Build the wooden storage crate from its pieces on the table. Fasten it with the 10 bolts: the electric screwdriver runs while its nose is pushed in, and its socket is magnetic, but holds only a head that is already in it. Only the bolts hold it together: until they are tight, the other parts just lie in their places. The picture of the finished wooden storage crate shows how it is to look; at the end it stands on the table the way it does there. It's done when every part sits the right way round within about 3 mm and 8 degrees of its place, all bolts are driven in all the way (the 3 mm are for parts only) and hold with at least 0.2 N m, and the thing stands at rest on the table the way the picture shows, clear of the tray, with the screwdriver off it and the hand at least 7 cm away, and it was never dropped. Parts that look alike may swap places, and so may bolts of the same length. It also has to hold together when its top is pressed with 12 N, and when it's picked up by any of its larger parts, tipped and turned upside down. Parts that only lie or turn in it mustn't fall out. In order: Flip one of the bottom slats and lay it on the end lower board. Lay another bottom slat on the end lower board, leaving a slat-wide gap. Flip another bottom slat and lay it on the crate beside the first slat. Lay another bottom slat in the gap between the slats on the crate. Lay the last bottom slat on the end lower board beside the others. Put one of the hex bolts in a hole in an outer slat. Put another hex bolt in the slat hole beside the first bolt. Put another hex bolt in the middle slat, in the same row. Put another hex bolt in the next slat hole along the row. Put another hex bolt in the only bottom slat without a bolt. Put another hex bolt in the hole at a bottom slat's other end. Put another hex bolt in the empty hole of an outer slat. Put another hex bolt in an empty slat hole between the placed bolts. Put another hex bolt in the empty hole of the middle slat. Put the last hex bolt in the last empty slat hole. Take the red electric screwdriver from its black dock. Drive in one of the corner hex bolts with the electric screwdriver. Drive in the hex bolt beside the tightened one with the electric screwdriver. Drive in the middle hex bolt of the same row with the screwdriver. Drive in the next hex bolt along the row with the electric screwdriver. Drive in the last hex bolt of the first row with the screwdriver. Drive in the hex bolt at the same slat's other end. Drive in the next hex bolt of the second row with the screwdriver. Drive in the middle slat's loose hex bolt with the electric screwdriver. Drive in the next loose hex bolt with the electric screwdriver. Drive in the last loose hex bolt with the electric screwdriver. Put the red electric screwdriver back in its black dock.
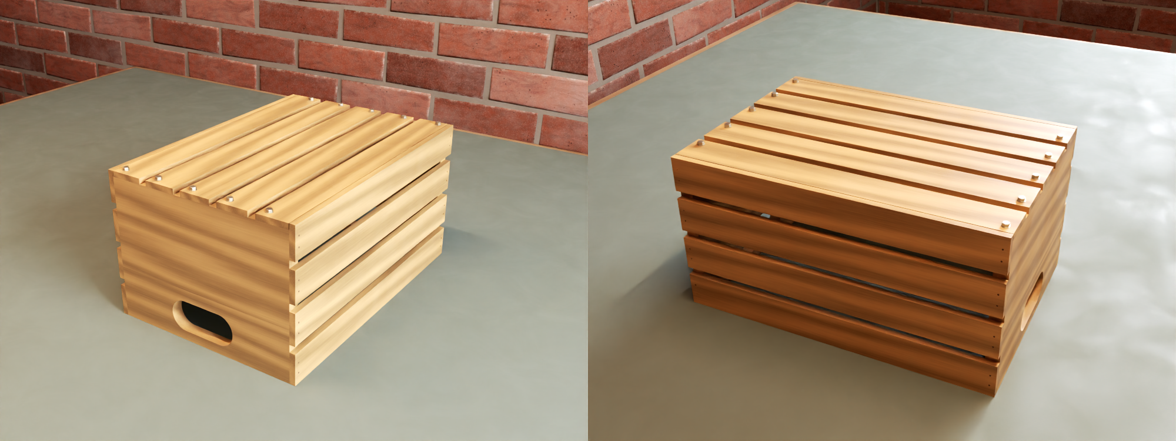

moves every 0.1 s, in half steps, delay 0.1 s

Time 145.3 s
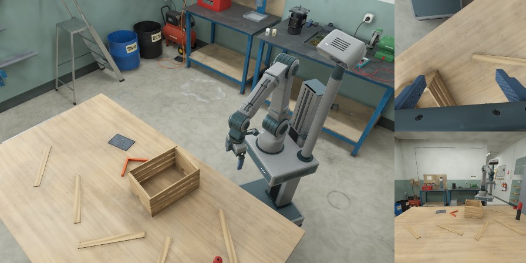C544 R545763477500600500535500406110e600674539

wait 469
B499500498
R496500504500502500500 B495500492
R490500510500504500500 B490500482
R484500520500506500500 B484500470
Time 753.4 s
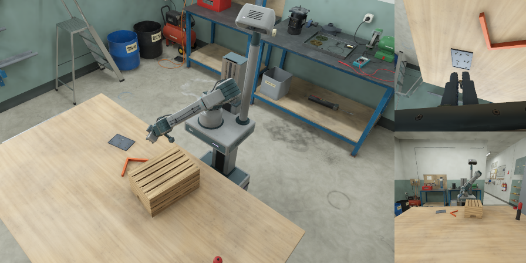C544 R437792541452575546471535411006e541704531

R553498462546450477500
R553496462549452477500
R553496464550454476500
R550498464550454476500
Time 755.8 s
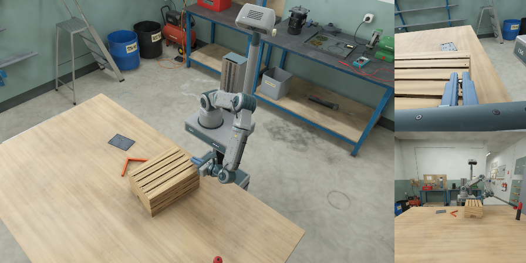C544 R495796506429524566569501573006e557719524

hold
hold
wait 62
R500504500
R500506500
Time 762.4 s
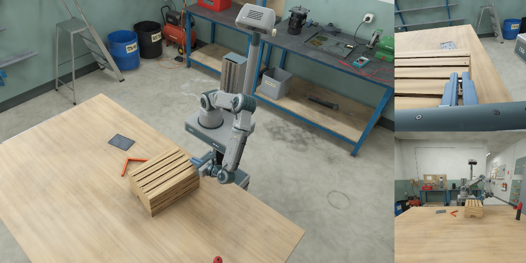C544 R495796507429524566569502573006e557719524

R500508500
R500506500
R499506501
R500504503
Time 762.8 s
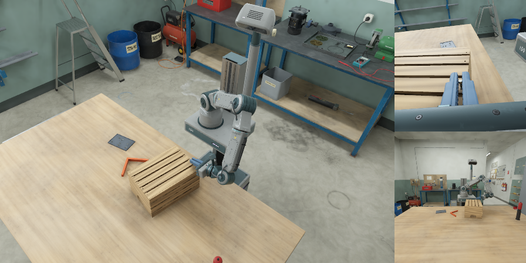C544 R495798507429524566569502573006e557720524

R501504501
R501502501
hold
hold
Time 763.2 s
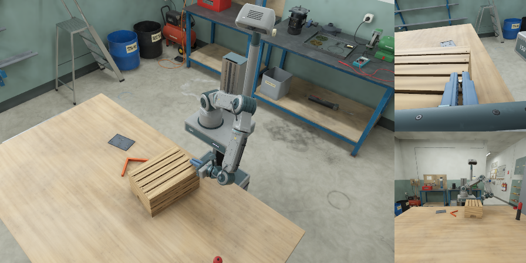C544 R495799507429524566568502573006e557720524

hold
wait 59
R499502501
R499504501
hold
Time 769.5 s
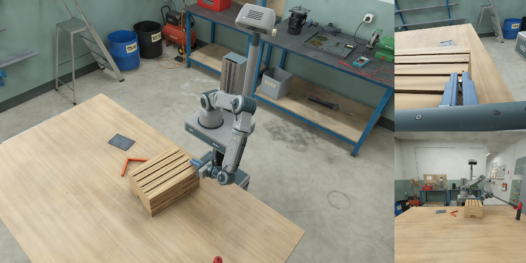C544 R495799507429524566568502573006e557720523

R499502501500500500514
R499502501500500500507
hold
hold
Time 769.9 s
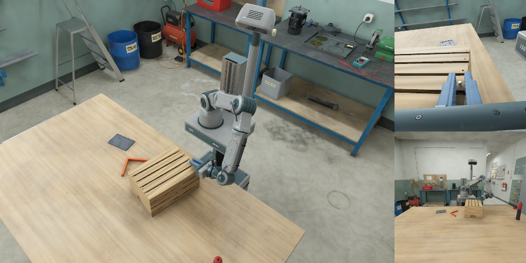C544 R495799507429524566568502573013e557720523

hold
hold
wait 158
R501496499
R503484494
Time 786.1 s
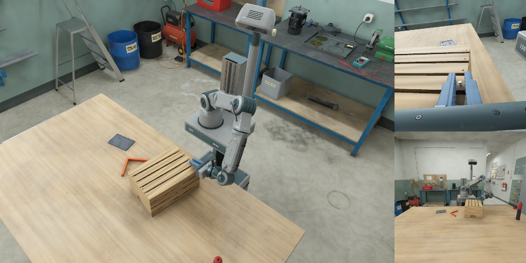C544 R495799507429524566568502573013e557720523

R501472493500500497500
R475474509495500490500
R439482530492498482500
R411488545489498476500
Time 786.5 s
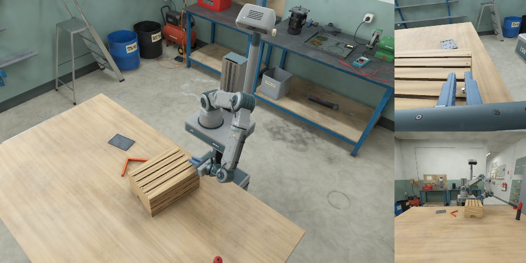C544 R488794510431532565568498573013e553713526

R403490548489496473500
R403490551486496474500e438436537
R404488553486496474500
R404490555486494474500
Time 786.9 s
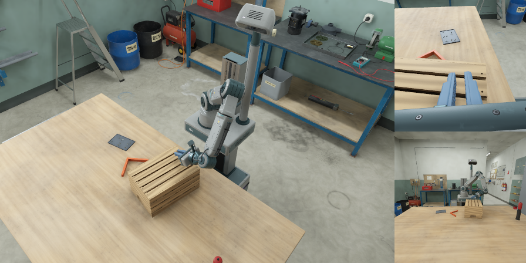C544 R471793518436547560566493575013e540700533

R404494558488494475500
R409496562488494475500
R413496564486494474500
R417498565486492474500
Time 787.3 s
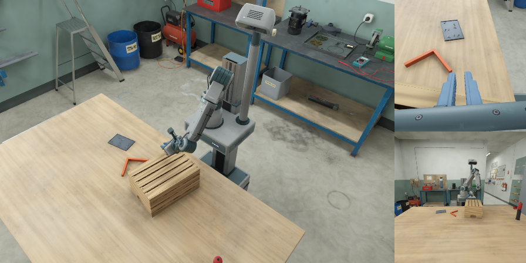C544 R452792530444563553561488578013e526691543

R416498566485492475500
R417500568485492475500
R417500571485492475500
R419504572485492475500e445486547
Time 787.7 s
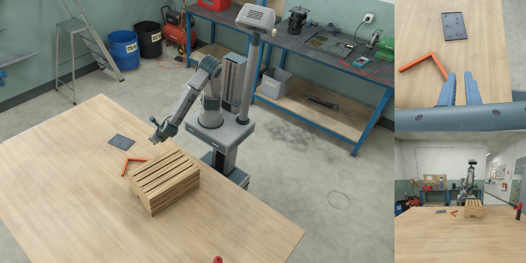C544 R433792546456579542553485583013e513684555

R422508572485492475500
R420514571485490478500
R416522572485490478500
R414530568485490478500
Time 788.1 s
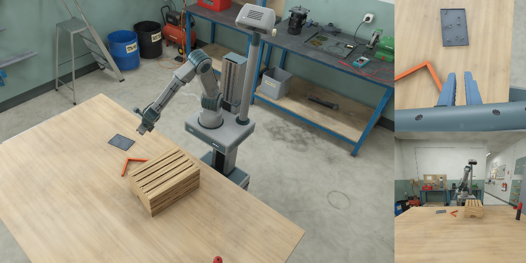C544 R419795558466588533546486587013e500684563

R417536565485490478500
R421544563484490479500
R423552562484490479500
R426560559485490481500
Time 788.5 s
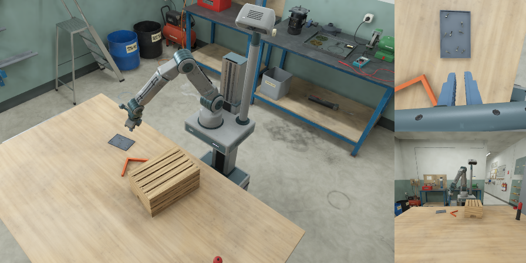C544 R402804571478595521539488591013e480689570

R428566553484492482500
R432570549485492483500
R431570548485492483500
R431572548485490483500
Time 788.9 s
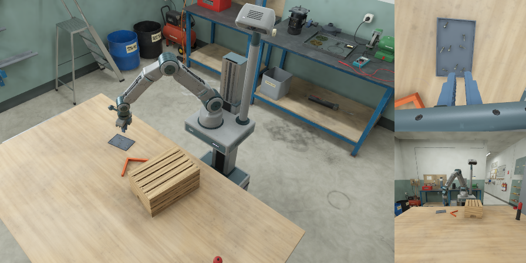C544 R388817581490599511532493594013e460700581

R432572549484492485500
R443566543487492488500
R456558533490494490500e446566551
R474548519494496495500
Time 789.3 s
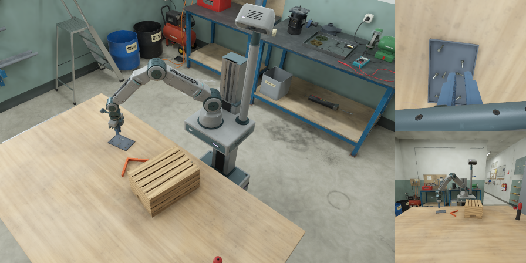C544 R376832590500600501526499596013e445716593

R486546512e475538529
R497542503
R499536501
R500524500
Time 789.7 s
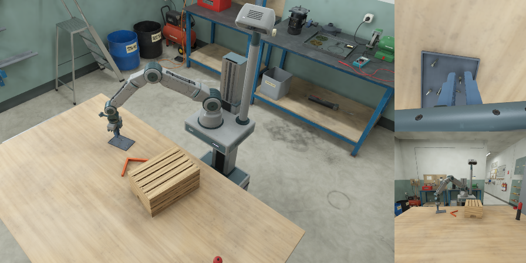C544 R375840591500600500526500597013e441722597

R500516500
hold
hold
hold
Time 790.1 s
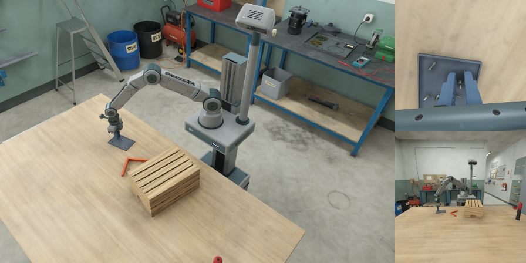C544 R375841591500600500526500597013e440724597

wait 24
R501504499
R501506499
R501506499
hold
R500502500500500500487
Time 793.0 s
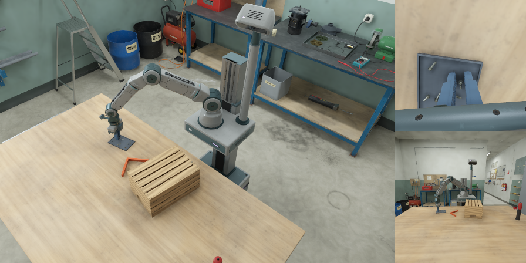C544 R375842591500600500526500597013e440724596

hold
hold
hold
hold
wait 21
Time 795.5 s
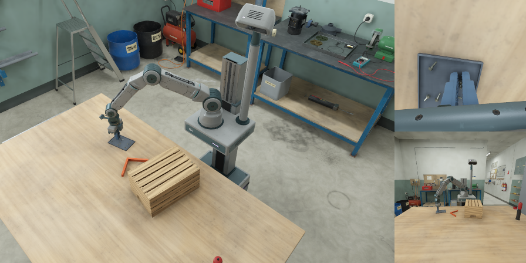C544 R375842590500600500526500597006e440724597

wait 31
R501500501
R501486501
R503470500
R511450491500500503500
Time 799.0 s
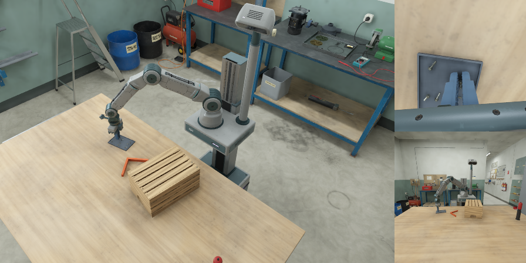C544 R375840591500600500526500597006e441722597

R523438481503500506500
R541428468506502511500
R555422459508502515500
R565420454509502520500
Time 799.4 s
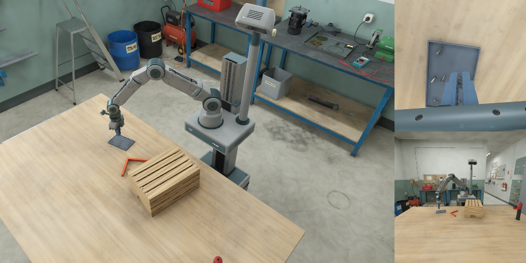C544 R381828586494600503527499596006e451708592

R566420455510502518500
R568420454510504518500
R569420455510504518500
R572426452509502520500
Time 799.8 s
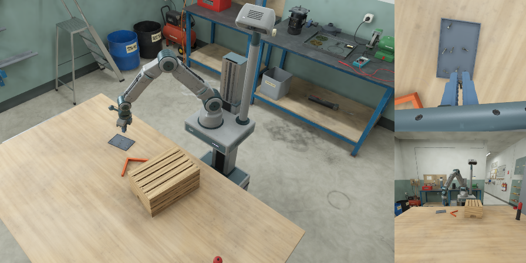C544 R396810576479597510530496595006e471691582

R576436448511502521500
R576446442511504524500
R574452435512504525500
R576460431512504525500
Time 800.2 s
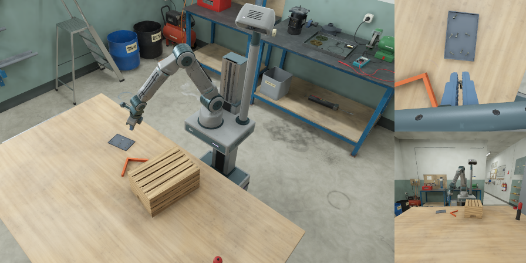C544 R409799567466593516532495595006e492682574

R578468428512504525500
R580478427512504525500
R578486425511504527500
R578494422511504527500
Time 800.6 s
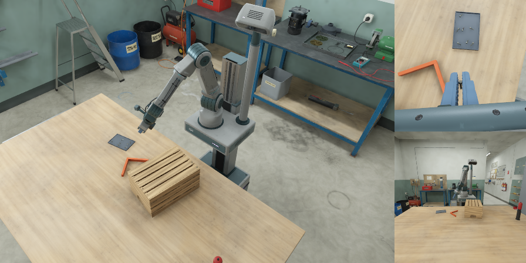C544 R425793553451583525535493593006e508680567

R580498424512504528500
R585498426512502528500
R590498431511502527500
R594496435509504528500
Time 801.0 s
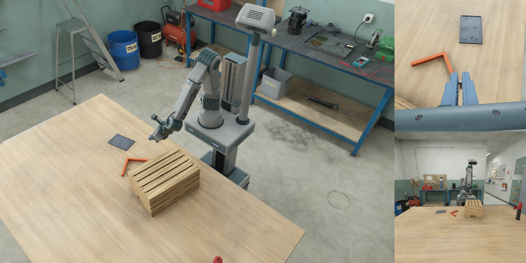C544 R442792538436570531538493592006e518682558

R597498437509504528500
R599500442511502527500
R600500449511502527500e568536445
R600500451511502527500
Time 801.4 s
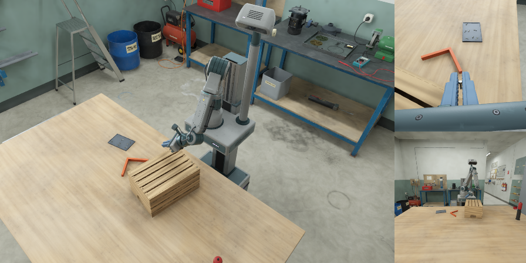C544 R461791526425554537540494591006e530688547

R602502453509502525500
R598502457511502524500
R592500463509502522500
R568508474508502518500
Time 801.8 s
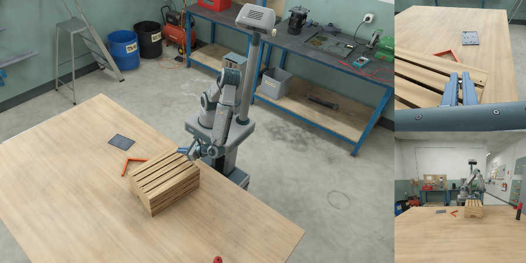C544 R484791516416536541543496590006e544697538

R539518485505502513500
R510526498
R496524504
R492518506
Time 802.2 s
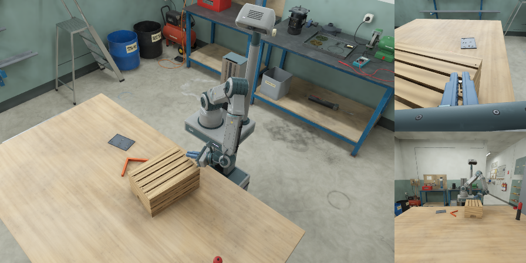C544 R489796514415530543544496590006e548703534

hold
hold
hold
hold
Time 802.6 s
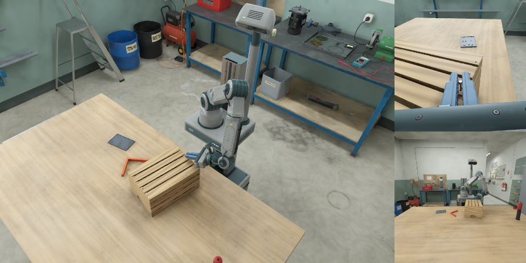C544 R488797514415530543544496590006e548703533

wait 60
R500502500
R497504500
R497506500
R497506500
R499506501
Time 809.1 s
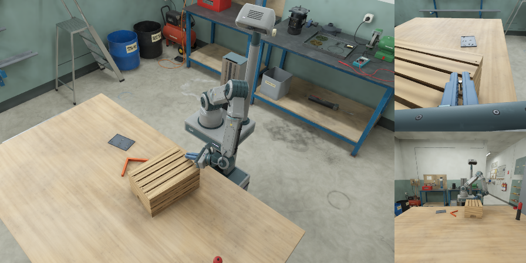C544 R488798514415530543544496590006e548704532

hold
R499504501
hold
hold
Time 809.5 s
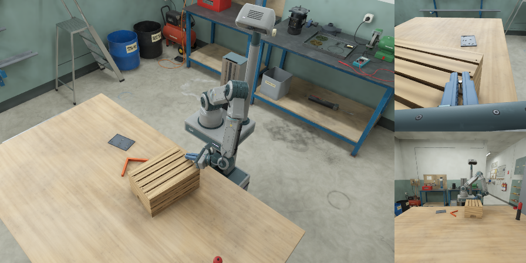C544 R488798514415530543544496590006e548704532

hold
hold
hold
hold
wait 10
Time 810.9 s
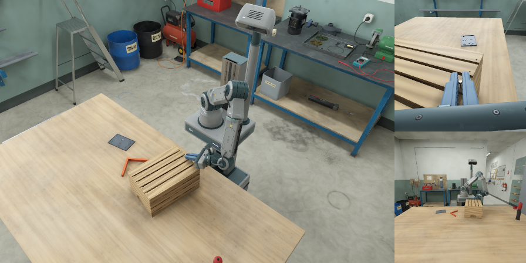C544 R488798514415530543544496590006e548704532

hold
hold
hold
hold
hold
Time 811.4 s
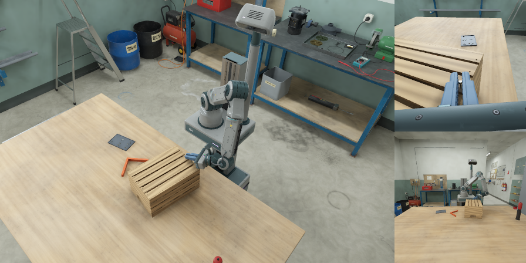C544 R488798514415530543544496590006e548704532

hold
hold
hold
hold
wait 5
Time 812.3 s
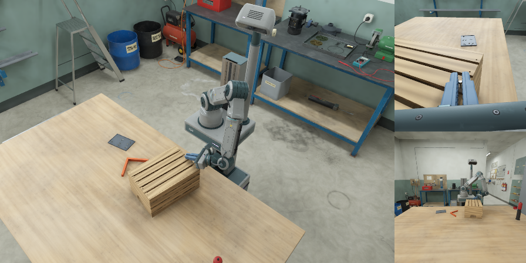C544 R488798514415530543544496590006e548704532

hold
hold
hold
hold
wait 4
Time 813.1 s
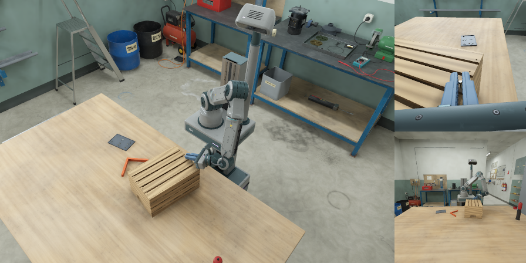C544 R488798514415530543544496590006e548704532

hold
hold
hold
hold
hold
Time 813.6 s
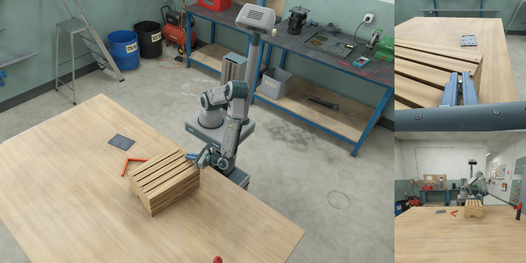C544 R488798514415530543544496590006e548704532

hold
hold
hold
hold
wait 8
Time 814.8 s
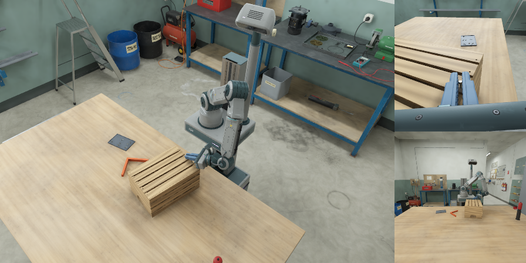C544 R488798514415530543544496590006e548704532

hold
hold
hold
hold
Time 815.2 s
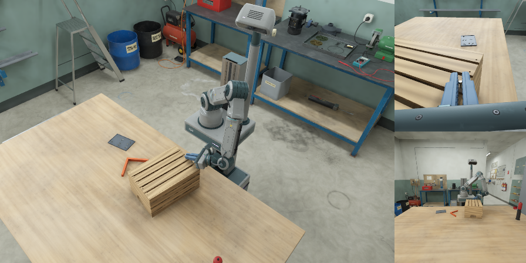C544 R488798514415530543544496590006e548704532

hold
hold
R499504501
R499506501
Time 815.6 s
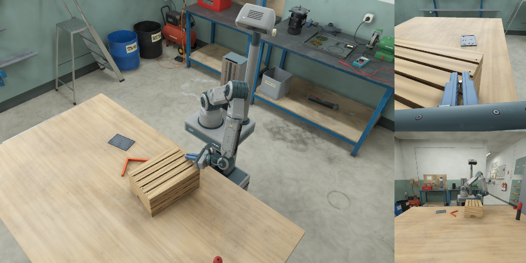C544 R488799514415530543544496590006e548705532

hold
R499502501500500500514
R499500501500500500507
hold
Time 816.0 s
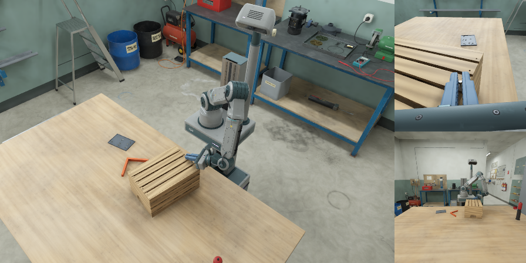C544 R488799515415530543544496590013e548705531

hold
hold
hold
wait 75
R506488497499500501500
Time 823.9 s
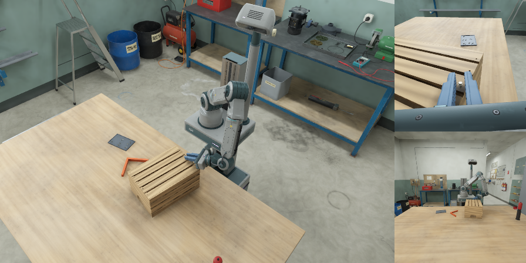C544 R488799514415530543544496590013e548705531

R511474494496500502500e509486517
R499470499479506505500
R472480509459514508500
R448488517444522513500
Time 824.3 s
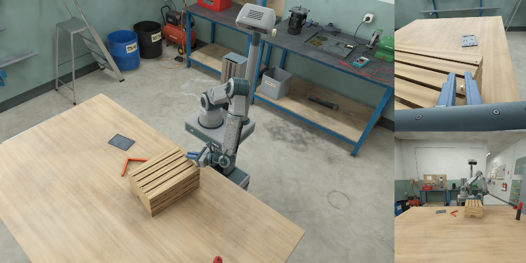C544 R487795514415533542547510588013e548701536

R440492520437526515500
R439494525435528513500
R437494526435528513500
R436496528435530513500
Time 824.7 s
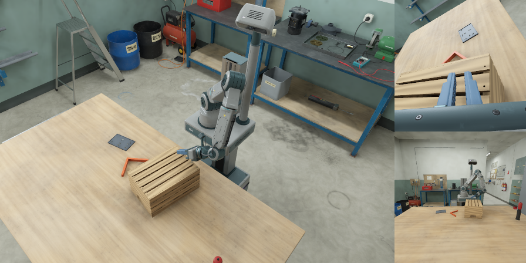C544 R474793519420544540559550564013e543695540

R437496526435534513500
R436494525437536512500
R437494526438538510500
R440496529441538510500
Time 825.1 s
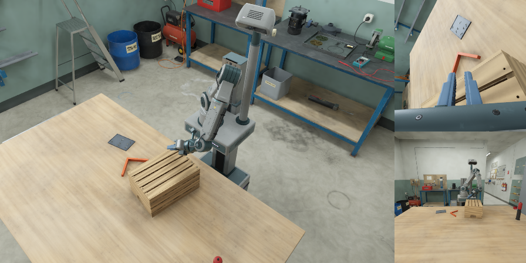C544 R461792524425555537564574520013e537690545

R442496533441540510500
R444496533442542512500
R447496536444544510500e481486520
R450500536445546509500
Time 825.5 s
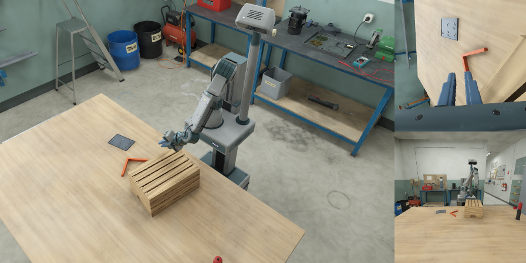C544 R450792531431564535557577470013e532687549

R450500536445548509500
R449500537446548507500
R450500541448550506500
R453502544451552506500
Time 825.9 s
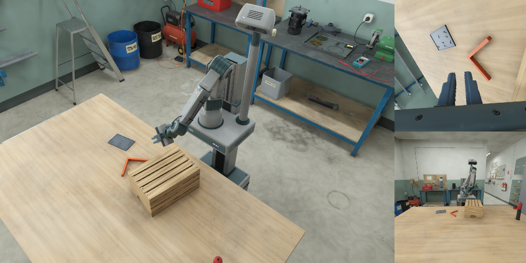C544 R440792538439573531535560428013e527685553

R455504543451554506500
R456504541453554506500
R456502541455556504500
R456502541456556503500
